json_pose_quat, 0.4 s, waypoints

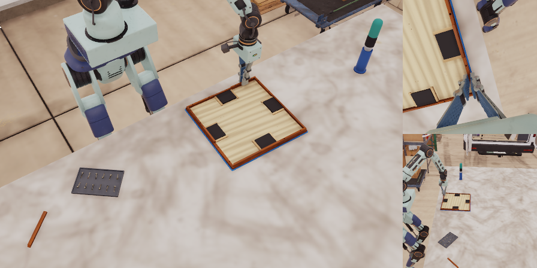R 352 376 33, -1 0 -100, -100 6 1, 5. Base. Camera 1208 -375 1099, -53 34 -78, 56 83 -1
{"arm": {"position": [0.352, 0.376, 0.033], "rotation": [0.003, 0.685, -0.729, -0.002], "gripper": 0.005}, "base": [0.000, 0.000, 0.000]}

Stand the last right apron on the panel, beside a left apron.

{"arm": {"position": [0.354, 0.376, 0.032], "rotation": [0.003, 0.685, -0.729, -0.001], "gripper": 0.000}}
